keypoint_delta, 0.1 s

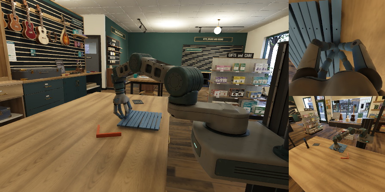R -125 360 985, 18 98 -3, -55 13 82, 22, tips 0 -21 156, 20 0 156, 0 20 156, -21 0 156. Base. Camera 398, 1 21 98, 100 -4 0

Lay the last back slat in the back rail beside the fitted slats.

R500499500492502512508498488t500499500i498500497m500498498r502500498
